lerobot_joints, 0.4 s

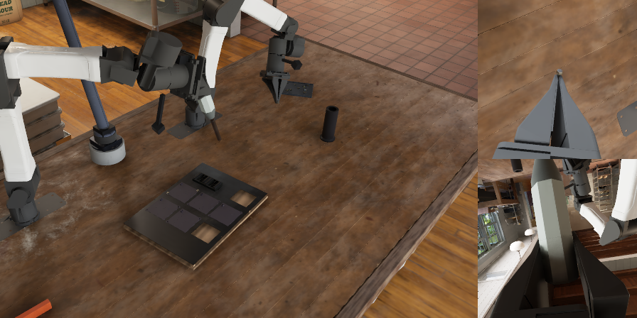R joints 47 1 92 20 47 -18, 288 101 290, -4 95 -30, -100 -5 -3, 34. L joints -70 13 109 75 68 73, 237 496 79, 26 -38 -89, -57 -80 17, 2. Camera 1034 -653 883, -51 62 -60, 75 66 4
{"right_j1.pos": 47.2, "right_j2.pos": 1.4, "right_j3.pos": 92.4, "right_j4.pos": 20.0, "right_j5.pos": 47.4, "right_j6.pos": -18.3, "right_grip.pos": 45, "left_j1.pos": -70.5, "left_j2.pos": 13.2, "left_j3.pos": 109.0, "left_j4.pos": 74.8, "left_j5.pos": 68.4, "left_j6.pos": 72.9, "left_grip.pos": 2}

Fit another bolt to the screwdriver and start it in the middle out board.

{"right_j1.pos": 47.6, "right_j2.pos": 1.4, "right_j3.pos": 94.5, "right_j4.pos": 17.5, "right_j5.pos": 47.6, "right_j6.pos": -18.3, "right_grip.pos": 32, "left_j1.pos": -61.0, "left_j2.pos": 11.2, "left_j3.pos": 114.4, "left_j4.pos": 76.3, "left_j5.pos": 61.5, "left_j6.pos": 66.4, "left_grip.pos": 0}
